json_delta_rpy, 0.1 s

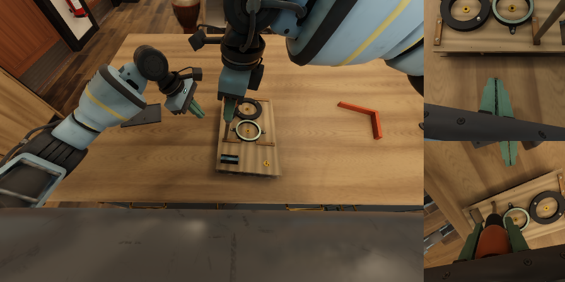R 460 -41 182, 1 2 -100, 97 -26 0, 37. L 547 45 63, -1 -51 -86, -95 27 -15, 2. Base. Camera 207 1 451, 51 1 -86, 1 -100 0

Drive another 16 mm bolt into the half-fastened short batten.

{"right": {"position": {"x": 0.0, "y": -0.4, "z": -0.1}, "grip": 0.00}, "left": {"position": {"x": -3.0, "y": -20.5, "z": 1.2}, "rotation": {"roll": -2.0, "pitch": 2.5, "yaw": 3.6}, "grip": 0.00}}
